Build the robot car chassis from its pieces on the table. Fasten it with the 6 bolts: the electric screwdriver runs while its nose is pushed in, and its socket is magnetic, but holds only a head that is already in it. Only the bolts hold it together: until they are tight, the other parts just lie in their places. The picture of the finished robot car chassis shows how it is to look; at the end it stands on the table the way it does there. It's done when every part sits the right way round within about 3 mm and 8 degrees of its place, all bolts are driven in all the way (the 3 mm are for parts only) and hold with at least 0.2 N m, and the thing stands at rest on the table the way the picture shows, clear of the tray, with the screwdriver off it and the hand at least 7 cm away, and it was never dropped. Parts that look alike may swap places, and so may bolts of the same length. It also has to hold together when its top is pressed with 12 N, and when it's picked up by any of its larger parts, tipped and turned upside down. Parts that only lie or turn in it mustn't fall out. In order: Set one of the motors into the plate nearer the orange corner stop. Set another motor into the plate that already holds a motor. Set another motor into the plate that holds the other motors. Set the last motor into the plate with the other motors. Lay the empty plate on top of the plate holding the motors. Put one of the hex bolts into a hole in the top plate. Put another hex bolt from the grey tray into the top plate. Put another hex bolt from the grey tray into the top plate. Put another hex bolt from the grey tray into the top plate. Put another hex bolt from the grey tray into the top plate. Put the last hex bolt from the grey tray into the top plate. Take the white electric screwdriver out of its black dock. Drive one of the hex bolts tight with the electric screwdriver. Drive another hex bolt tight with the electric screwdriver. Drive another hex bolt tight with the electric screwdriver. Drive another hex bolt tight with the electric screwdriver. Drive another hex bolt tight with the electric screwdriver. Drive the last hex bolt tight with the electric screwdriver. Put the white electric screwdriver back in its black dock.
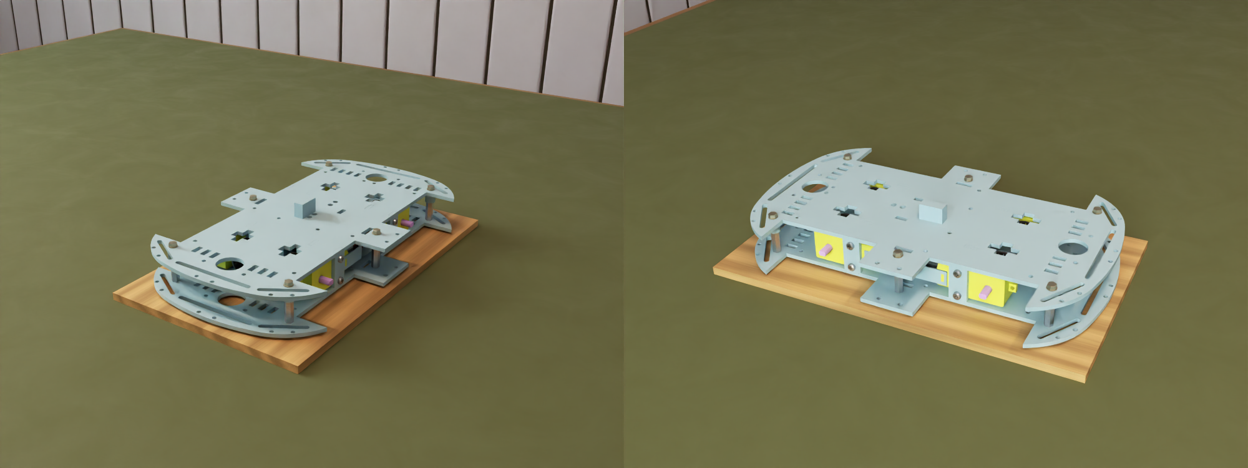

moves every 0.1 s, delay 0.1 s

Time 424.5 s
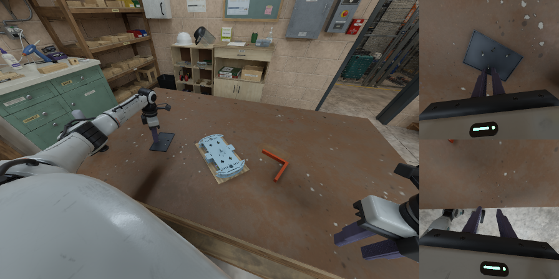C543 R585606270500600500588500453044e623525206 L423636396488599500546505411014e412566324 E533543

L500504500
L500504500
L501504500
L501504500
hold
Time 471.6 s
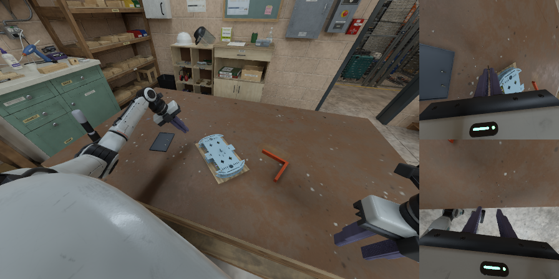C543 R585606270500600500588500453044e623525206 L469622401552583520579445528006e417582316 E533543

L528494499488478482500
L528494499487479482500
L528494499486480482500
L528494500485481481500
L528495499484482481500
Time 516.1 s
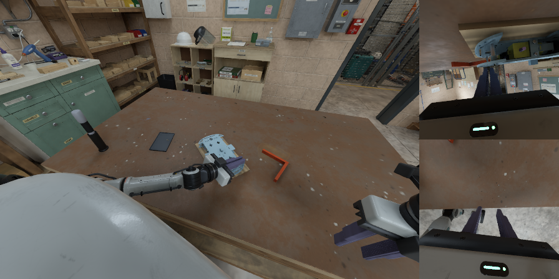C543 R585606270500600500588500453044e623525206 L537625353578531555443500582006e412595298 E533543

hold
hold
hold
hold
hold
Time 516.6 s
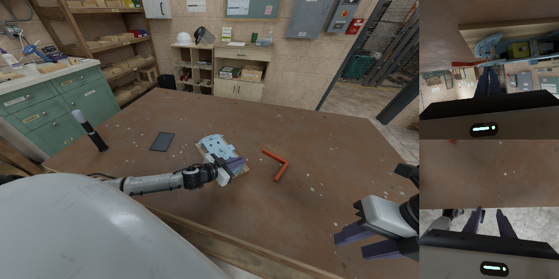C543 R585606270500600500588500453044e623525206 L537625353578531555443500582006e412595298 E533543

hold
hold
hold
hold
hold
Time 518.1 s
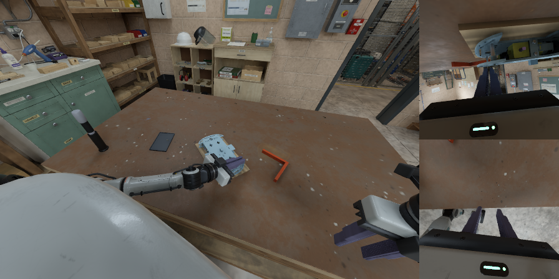C543 R585606270500600500588500453044e623525206 L537625353578531555443500582006e412595298 E533543

hold
hold
hold
hold
hold
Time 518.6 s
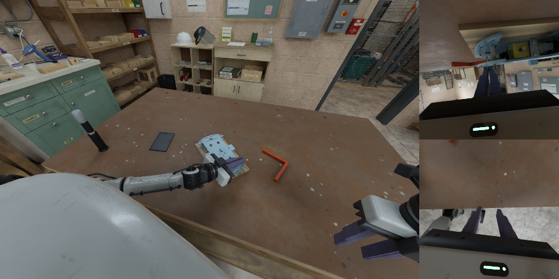C543 R585606270500600500588500453044e623525206 L537625353578531555443500582006e412595298 E533543

hold
hold
hold
hold
hold
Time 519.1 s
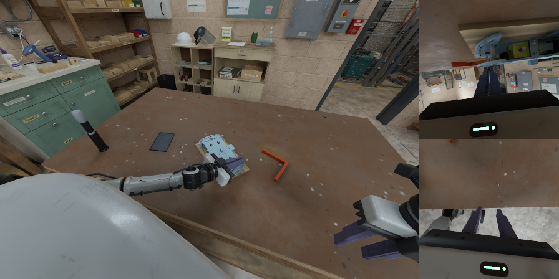C543 R585606270500600500588500453044e623525206 L537625353578531555443500582006e412595298 E533543

hold
hold
hold
hold
hold
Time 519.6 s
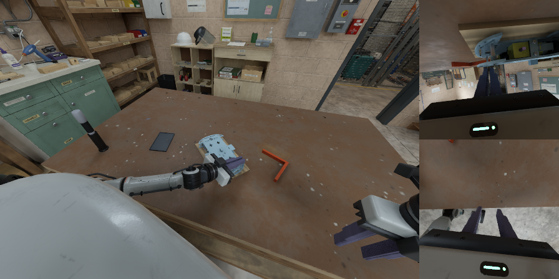C543 R585606270500600500588500453044e623525206 L537625353578531555443500582006e412595298 E533543

hold
hold
hold
hold
hold
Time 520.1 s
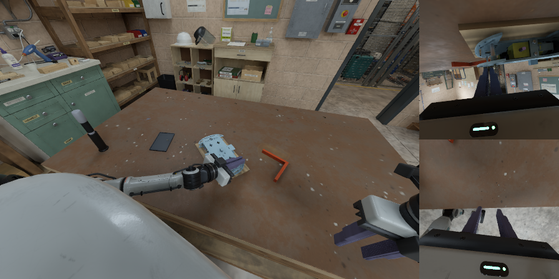C543 R585606270500600500588500453044e623525206 L537625353578531555443500582006e412595298 E533543

hold
hold
hold
L500501500
L500502500
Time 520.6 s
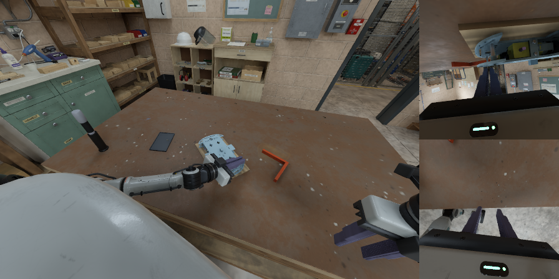C543 R585606270500600500588500453044e623525206 L537625353578531555443500582006e412595298 E533543

L500502500
L499502500
hold
L500502500
L501502500
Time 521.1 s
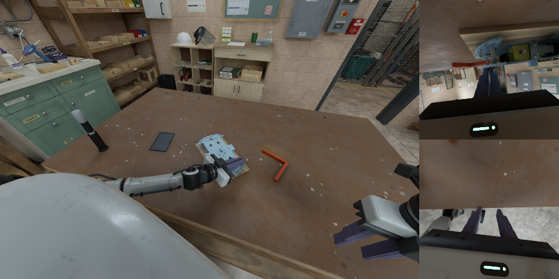C543 R585606270500600500588500453044e623525206 L537626353578530555443500582006e412595298 E533543

L500502500
hold
hold
hold
hold
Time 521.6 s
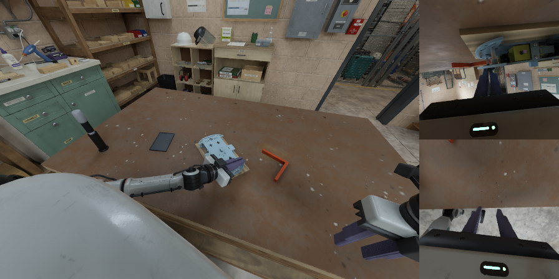C543 R585606270500600500588500453044e623525206 L537626353578530555443500582006e412596297 E533543

Le499492511
hold
hold
hold
hold
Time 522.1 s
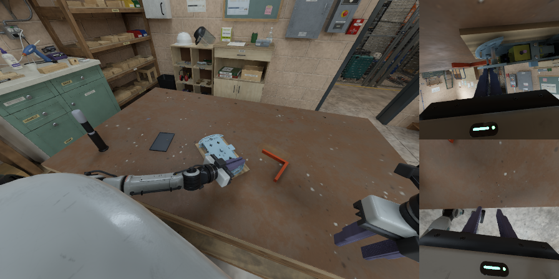C543 R585606270500600500588500453044e623525206 L537626353578530555443500582006e412594300 E533543

hold
hold
hold
hold
hold
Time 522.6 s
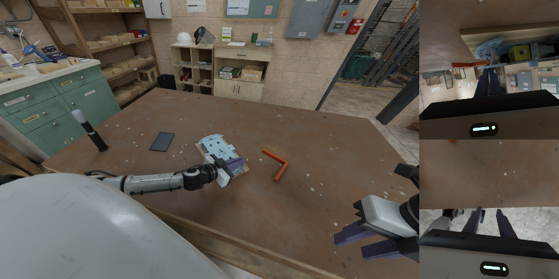C543 R585606270500600500588500453044e623525206 L537626353578530555443500582006e412594300 E533543

hold
hold
hold
hold
hold
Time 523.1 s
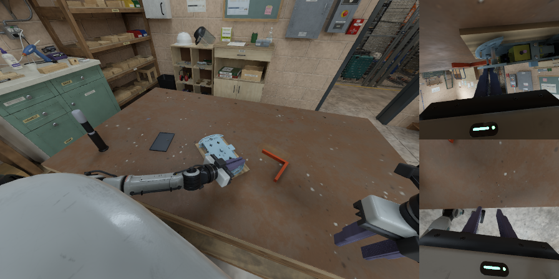C543 R585606270500600500588500453044e623525206 L537626353578530555443500582006e412594300 E533543

hold
hold
hold
hold
hold
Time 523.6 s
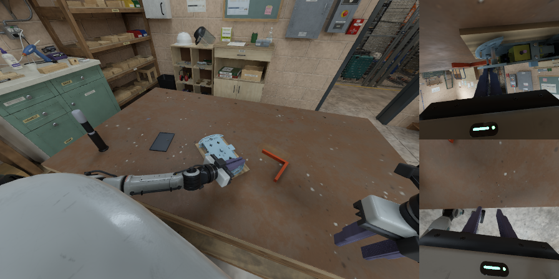C543 R585606270500600500588500453044e623525206 L537626353578530555443500582006e412594300 E533543

hold
hold
hold
hold
hold
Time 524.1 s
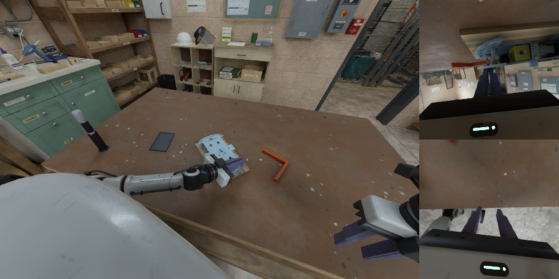C543 R585606270500600500588500453044e623525206 L537626353578530555443500582006e412594300 E533543

hold
hold
hold
hold
hold
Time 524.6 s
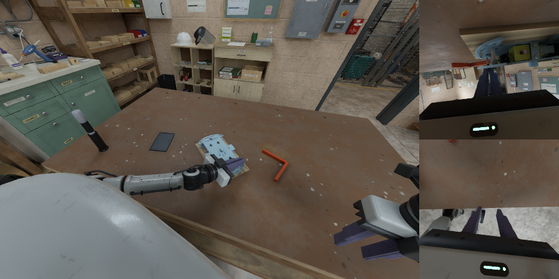C543 R585606270500600500588500453044e623525206 L537626353578530555443500582006e412594300 E533543

hold
hold
hold
hold
hold
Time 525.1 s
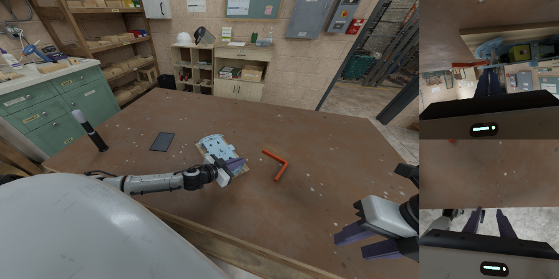C543 R585606270500600500588500453044e623525206 L537626353578530555443500582006e411594300 E533543

hold
hold
hold
hold
hold
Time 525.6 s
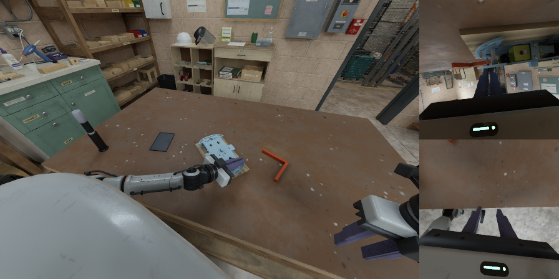C543 R585606270500600500588500453044e623525206 L537626353578530555443500582006e411594300 E533543

hold
hold
hold
hold
hold
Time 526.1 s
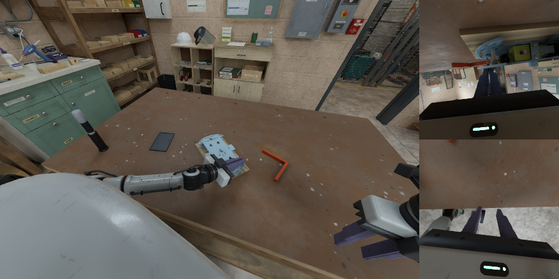C543 R585606270500600500588500453044e623525206 L537626353578530555443500582006e411594300 E533543

hold
hold
hold
hold
hold
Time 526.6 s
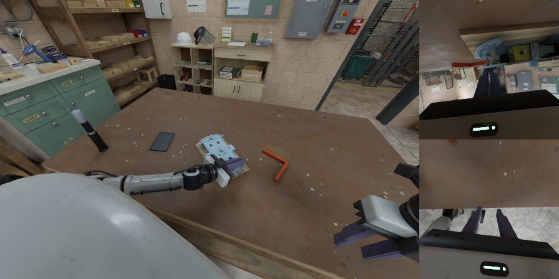C543 R585606270500600500588500453044e623525206 L537626353578530555443500582006e411594300 E533543

hold
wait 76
L500501500500500501514
L500501500500500501508
hold
hold
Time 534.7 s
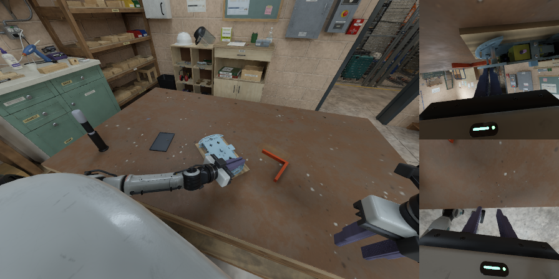C543 R585606270500600500588500453044e623525206 L537626353578531555443500582007e412594300 E533543

hold
L500500500
L499498500
L496489499499500499500
L492479498498500499506
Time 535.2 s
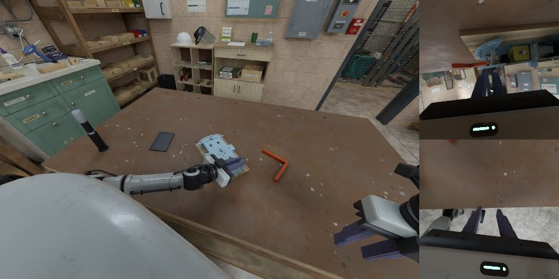C543 R585606270500600500588500453044e623525206 L536625353578531555443500582014e410592301 E533543

L483476502492498500500
L473480508485495500500
L465491515478492499500
L460501520472490499500
L458505522471488499500
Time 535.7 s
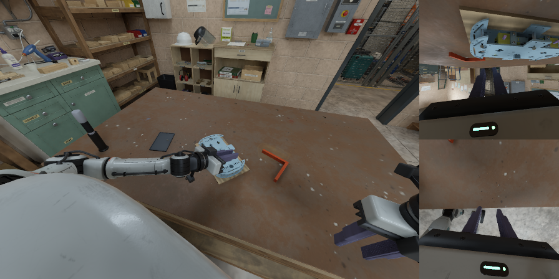C543 R585606270500600500588500453044e623525206 L522616357573545551435523573020e398573310 E533543

L457507522471486500500
L455507523472484501500
L454506523473482502500
L454506523473481502500
L455505524474481503500
